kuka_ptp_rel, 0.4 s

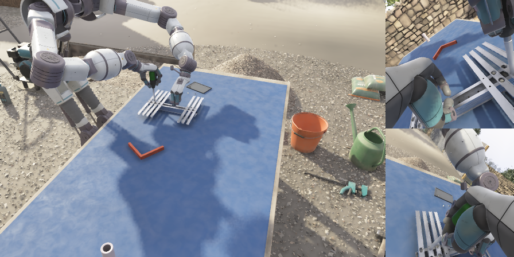R joints 100 53 -104 130 35 -36 45, 541 -17 154, 13 17 -98, 55 81 21, 20, tips 21 36 153, 34 76 155, 9 77 154. L joints 94 33 -99 86 115 -38 -57, 694 -33 45, 0 -13 -99, -1 99 -13, 0, tips 24 -44 133, 27 -72 136, 9 -54 93. Torso joints 488. Base. Camera 1231 -1426 968, -24 77 -59, 95 31 2

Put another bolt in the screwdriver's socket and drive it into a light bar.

R: PTP_REL {A1 -0.29, A2 -0.05, A3 0.02, A4 -0.12, A5 -0.30, A6 0.06, A7 0.05}
R: GRIP(5.6)
